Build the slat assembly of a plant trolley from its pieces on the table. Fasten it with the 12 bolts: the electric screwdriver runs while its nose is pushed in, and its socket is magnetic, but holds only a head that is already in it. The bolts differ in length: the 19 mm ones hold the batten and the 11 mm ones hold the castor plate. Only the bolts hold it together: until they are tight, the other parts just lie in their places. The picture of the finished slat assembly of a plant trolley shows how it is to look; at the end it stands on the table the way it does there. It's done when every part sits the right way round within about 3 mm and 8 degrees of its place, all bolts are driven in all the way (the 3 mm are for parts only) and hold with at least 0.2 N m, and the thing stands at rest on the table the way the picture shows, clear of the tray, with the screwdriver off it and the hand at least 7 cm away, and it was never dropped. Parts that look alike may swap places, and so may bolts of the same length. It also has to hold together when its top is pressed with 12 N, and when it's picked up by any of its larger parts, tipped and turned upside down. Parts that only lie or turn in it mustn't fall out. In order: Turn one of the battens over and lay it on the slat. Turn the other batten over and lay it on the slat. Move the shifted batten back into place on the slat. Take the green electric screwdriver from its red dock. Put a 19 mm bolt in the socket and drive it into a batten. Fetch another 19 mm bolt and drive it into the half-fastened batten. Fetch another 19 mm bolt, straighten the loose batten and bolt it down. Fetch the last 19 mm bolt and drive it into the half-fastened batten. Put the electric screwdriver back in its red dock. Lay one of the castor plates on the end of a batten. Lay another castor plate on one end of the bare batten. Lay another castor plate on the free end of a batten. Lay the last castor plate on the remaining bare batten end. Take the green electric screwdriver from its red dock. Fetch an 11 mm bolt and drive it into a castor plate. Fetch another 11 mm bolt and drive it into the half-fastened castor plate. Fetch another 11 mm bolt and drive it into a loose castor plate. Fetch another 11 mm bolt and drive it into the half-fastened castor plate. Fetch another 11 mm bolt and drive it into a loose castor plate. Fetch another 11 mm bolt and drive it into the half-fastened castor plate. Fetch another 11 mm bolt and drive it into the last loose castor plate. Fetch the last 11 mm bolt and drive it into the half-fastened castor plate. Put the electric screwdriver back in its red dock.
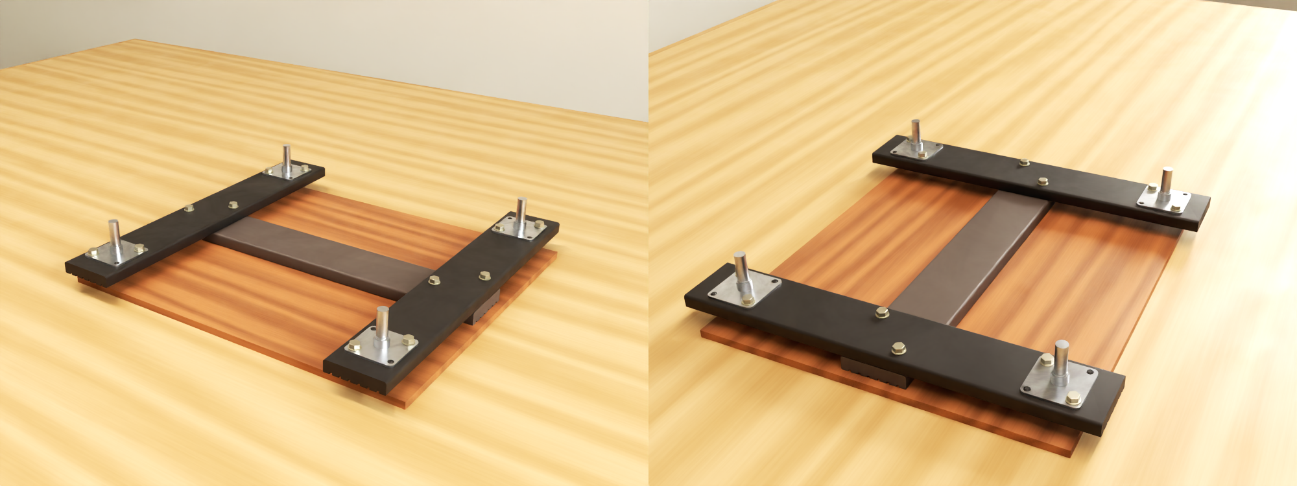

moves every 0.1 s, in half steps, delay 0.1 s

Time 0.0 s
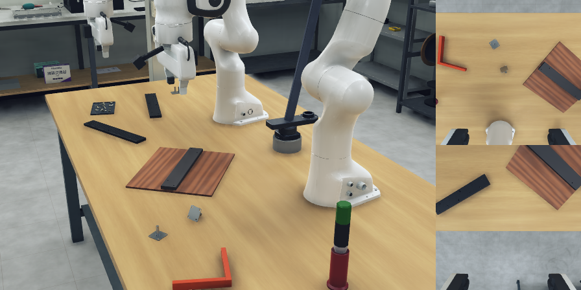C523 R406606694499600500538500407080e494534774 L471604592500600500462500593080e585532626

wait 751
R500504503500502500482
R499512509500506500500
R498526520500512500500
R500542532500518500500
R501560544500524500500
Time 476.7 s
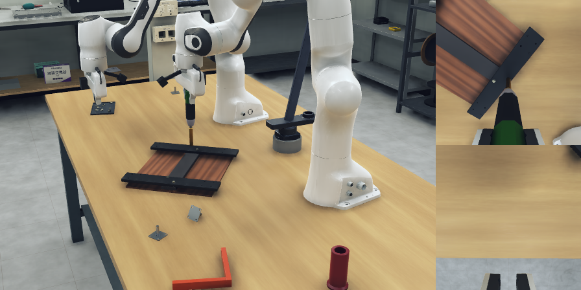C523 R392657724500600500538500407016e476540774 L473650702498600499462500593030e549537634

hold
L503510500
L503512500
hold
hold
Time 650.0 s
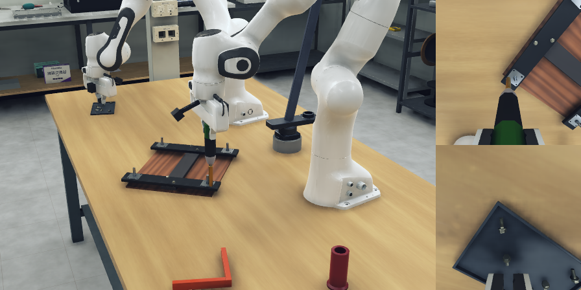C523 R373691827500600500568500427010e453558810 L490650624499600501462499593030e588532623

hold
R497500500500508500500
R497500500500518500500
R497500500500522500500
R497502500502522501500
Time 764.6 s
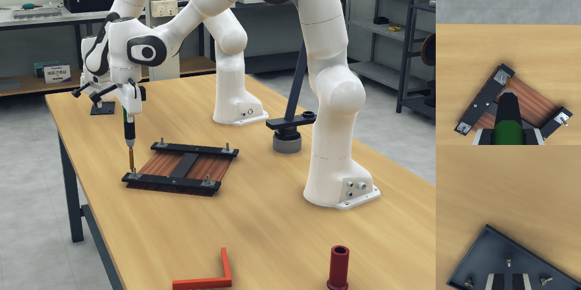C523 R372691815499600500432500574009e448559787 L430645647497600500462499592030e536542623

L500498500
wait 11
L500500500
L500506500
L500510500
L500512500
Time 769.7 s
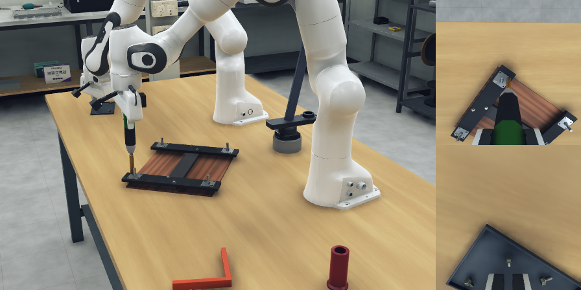C523 R372691815499600500432500574009e448559787 L430650647497600500462499593030e534543622

hold
hold
hold
hold
hold
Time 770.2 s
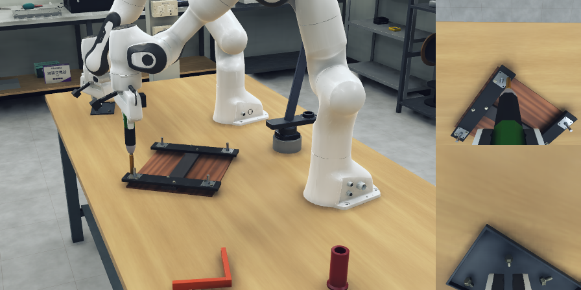C523 R372691815499600500432500574009e448559787 L430650647497600500462499593030e534543622

hold
hold
hold
hold
hold
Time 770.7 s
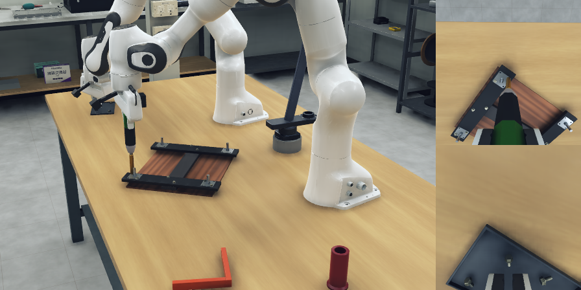C523 R372691815499600500432500574009e448559787 L430650647497600500462499593030e534543622

hold
hold
hold
hold
hold
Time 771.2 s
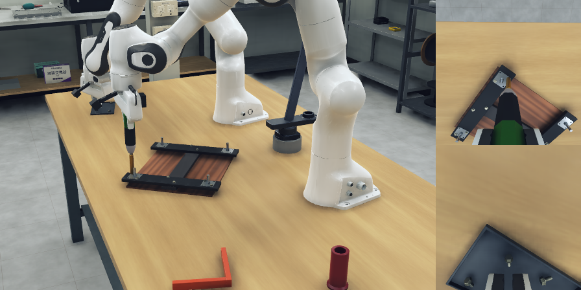C523 R372691815499600500432500574009e448559787 L430650647497600500462499593030e534543622

hold
hold
hold
hold
hold
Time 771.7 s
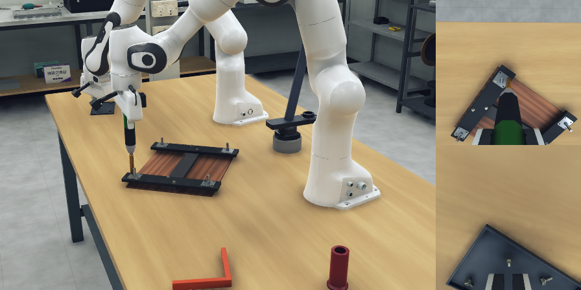C523 R372691815499600500432500574009e448559787 L430650647497600500462499593030e534543622

hold
hold
hold
hold
hold
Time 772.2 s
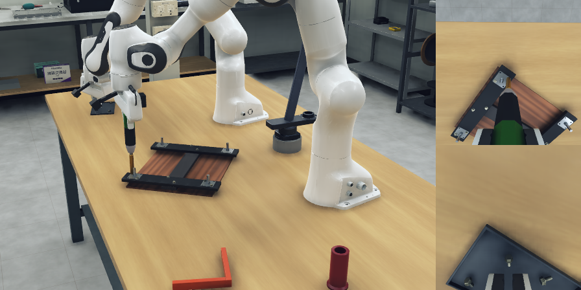C523 R372691815499600500432500574009e448559787 L430650647497600500462499593030e534543622

hold
hold
hold
hold
hold
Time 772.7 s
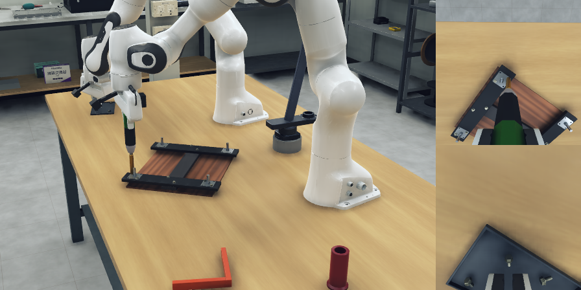C523 R372691815499600500432500574009e448559787 L430650647497600500462499593030e534543622

hold
hold
hold
hold
hold
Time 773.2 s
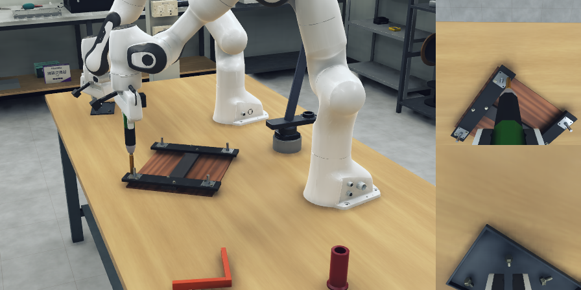C523 R372691815499600500432500574009e448559787 L430650647497600500462499593030e534543622

hold
hold
hold
hold
hold
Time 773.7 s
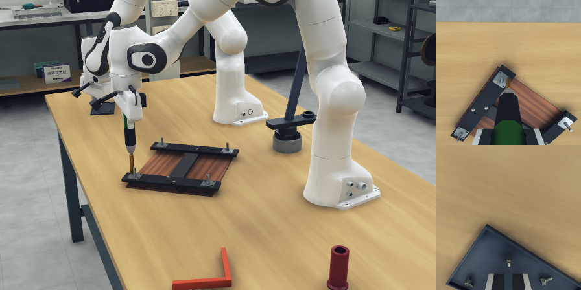C523 R372691815499600500432500574009e448559787 L430650647497600500462499593030e534543622

hold
hold
hold
hold
hold
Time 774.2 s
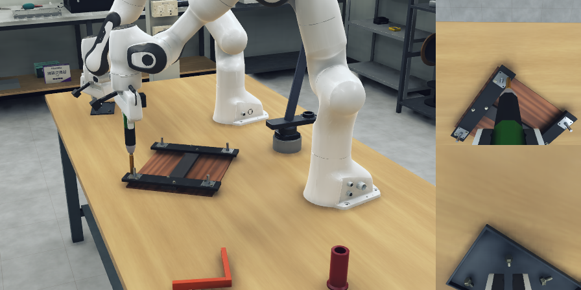C523 R372691815499600500432500574009e448559787 L430650647497600500462499593030e534543622

hold
hold
hold
hold
hold
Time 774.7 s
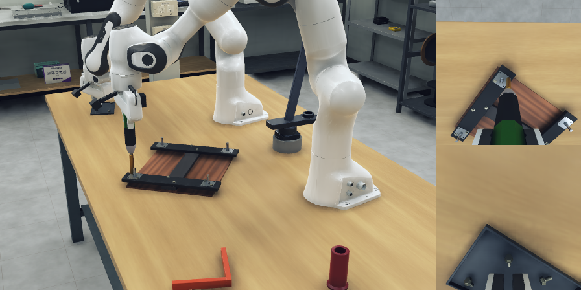C523 R372691815499600500432500574009e448559787 L430650647497600500462499593030e534543622

hold
hold
hold
hold
hold
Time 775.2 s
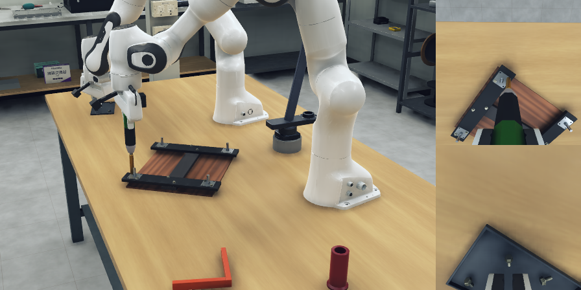C523 R372691815499600500432500574009e448559787 L430650647497600500462499593030e534543622

hold
hold
hold
hold
hold
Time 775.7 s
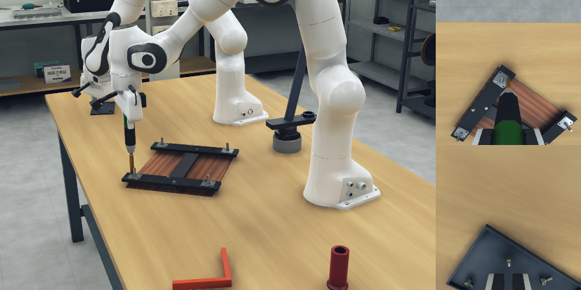C523 R372691815499600500432500574009e448559787 L430650647497600500462499593030e534543622

hold
hold
hold
hold
hold
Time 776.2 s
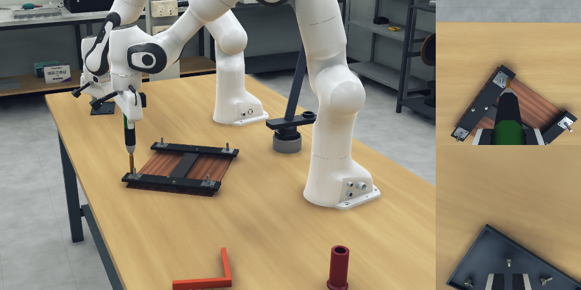C523 R372691815499600500432500574009e448559787 L430650647497600500462499593030e534543622

hold
hold
hold
hold
hold
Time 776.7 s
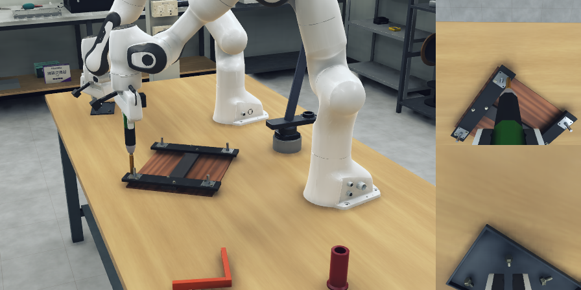C523 R372691815499600500432500574009e448559787 L430650647497600500462499593030e534543622

hold
hold
hold
hold
hold
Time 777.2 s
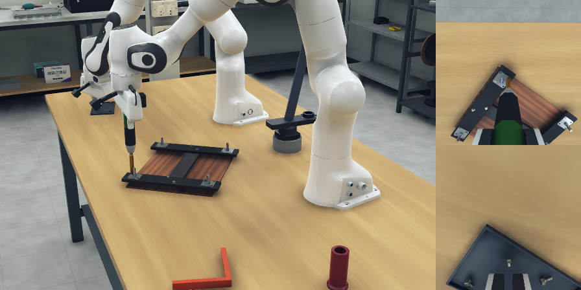C523 R372691815499600500432500574009e448559787 L430650647497600500462499593030e534543622

hold
hold
hold
hold
hold
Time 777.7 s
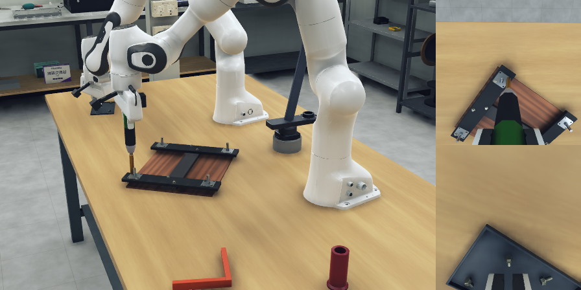C523 R372691815499600500432500574009e448559787 L430650647497600500462499593030e534543622

hold
hold
hold
hold
hold
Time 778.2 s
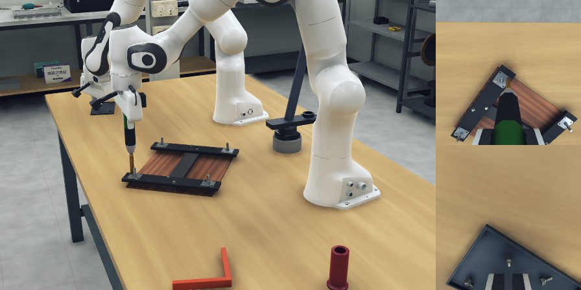C523 R372691815499600500432500574009e448559787 L430650647497600500462499593030e534543622

R500502500
R500508500500498500500
R502516501500494500500e488514482
R500520503500492500500
R498516499e489514480
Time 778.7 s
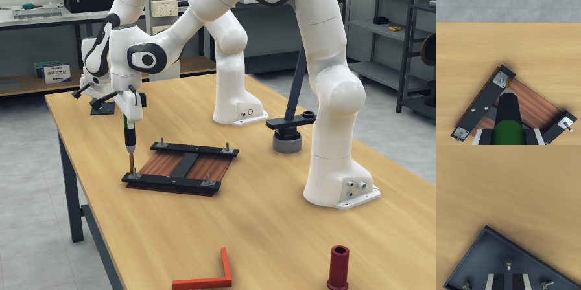C523 R372693815499600500431500572009e447560785 L430650647497600500462499593030e534543622

R499506502502498501500
L501512498
hold
hold
hold
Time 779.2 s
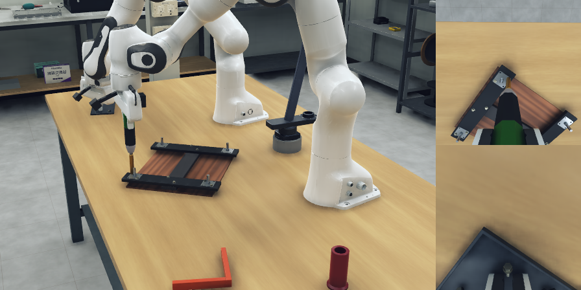C523 R372695815499600500429499570009e446562783 L430650647497600500462499593030e534543622

hold
hold
hold
hold
R500502500
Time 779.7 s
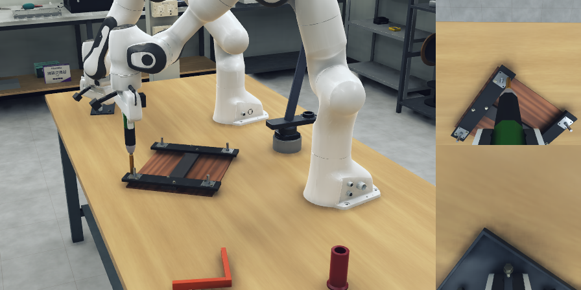C523 R372695815499600500429499570009e446562783 L430650647497600500462499593030e534543622

hold
R500504500
hold
hold
R500500500
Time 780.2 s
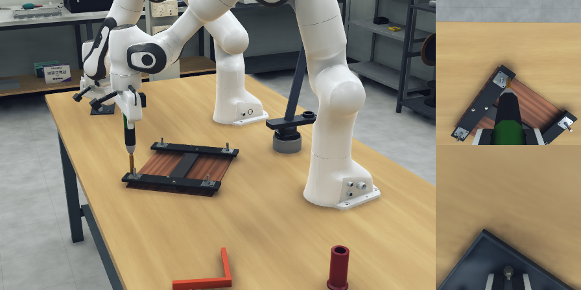C523 R372696815499600500429499570009e445562783 L430650647497600500462499593030e534543622

hold
R500502500500500500497
hold
hold
R500500500501500498497
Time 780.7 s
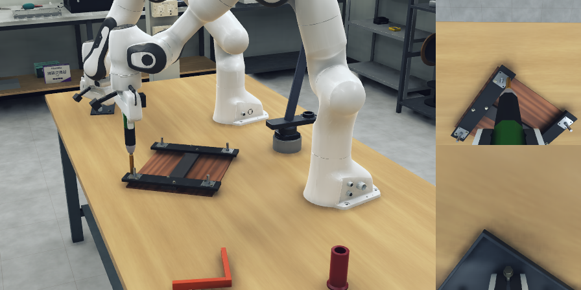C523 R372696815499600500429499570004e445562783 L430650647497600500462499593030e534543622

hold
R500500500500500500500
hold
hold
hold
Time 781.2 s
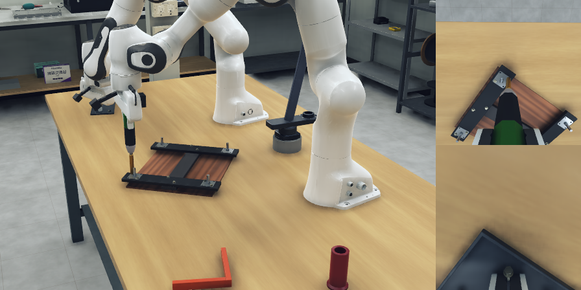C523 R372696815499600501429499571003e445562783 L430650647497600500462499593030e534543622

hold
hold
hold
hold
hold
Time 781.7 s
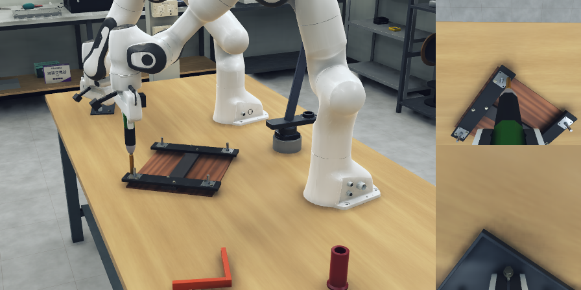C523 R372696815499600501429499570003e445562783 L430650647497600500462499593030e534543622

hold
hold
hold
hold
hold
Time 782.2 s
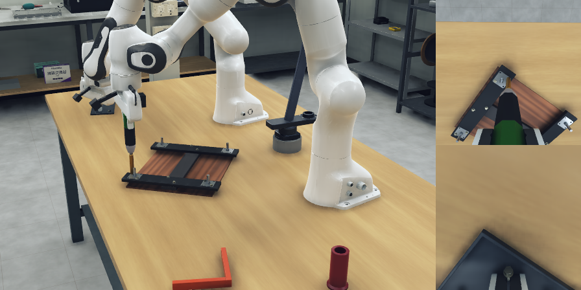C523 R372696815499600501429499570003e445562783 L430650647497600500462499593030e534543622

hold
hold
hold
hold
hold
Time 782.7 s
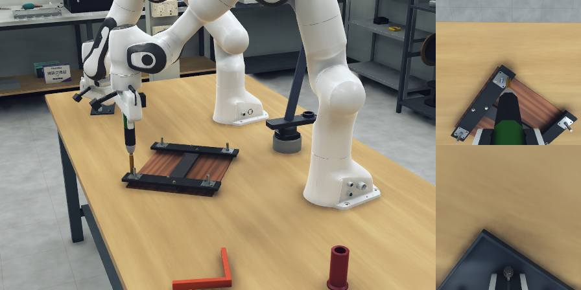C523 R372696815499600501429499570003e445562783 L430650647497600500462499593030e534543622

hold
hold
hold
hold
hold
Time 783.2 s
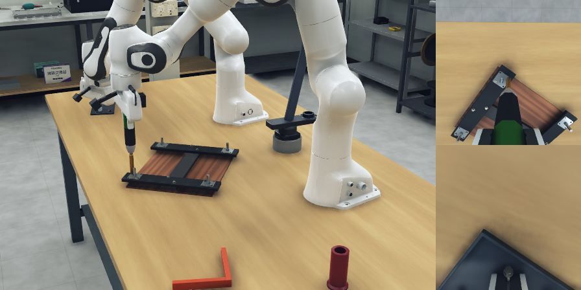C523 R372696815499600501429499570003e445562783 L430650647497600500462499593030e534543622

hold
hold
R500492500 L503504500
R500480500 L503492500
R498458499 L501470498
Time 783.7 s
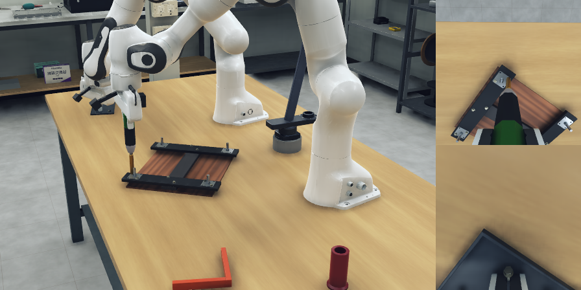C523 R372695815499600501429499570003e446562783 L430649647497600500462499593030e534543622

R501440498 L502448501
R505426489494498501500 L501426520
R515430471489492502500 L502426543
R526448445481486503500 L501432564
R540470418471480507500 L499436578
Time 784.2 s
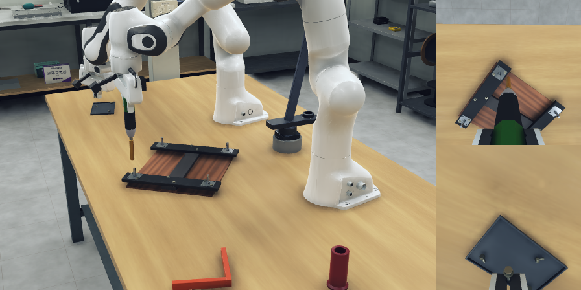C523 R373680812498600497427501569003e455552783 L431636651497600500462499592030e540540624

R547484408467476509500 L500444588
R547484406466476510500 L500446588
R548482404463476511500 L500444588
R548482404464476514500 L501440586500502500500
R549484405465476512500 L502440584
